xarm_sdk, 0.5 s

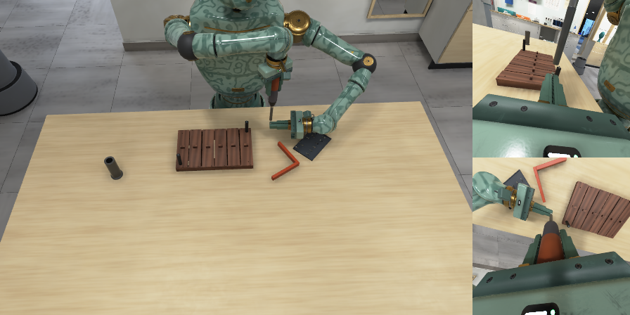R 439 122 298, 0 0 -100, 50 -87 0, 34. L 441 132 104, -9 -99 -9, -100 9 1, 2. Base. Camera 1361 -21 1190, -58 0 -82, 2 100 -1
right.set_servo_cartesian([439.3, 121.9, 297.9, -179.9, -0.3, 29.9])
right.set_gripper_position(263)
left.set_servo_cartesian([441.1, 132.1, 104.0, 176.0, -85.0, -91.0])
left.set_gripper_position(12)
base.move(0.0, 0.0, 0.0)

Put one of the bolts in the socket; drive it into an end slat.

right.set_servo_cartesian([439.0, 121.8, 299.0, -179.9, -0.3, 29.9])
right.set_gripper_position(0)
left.set_servo_cartesian([440.4, 130.6, 105.2, 176.3, -85.0, -91.2])
left.set_gripper_position(41)
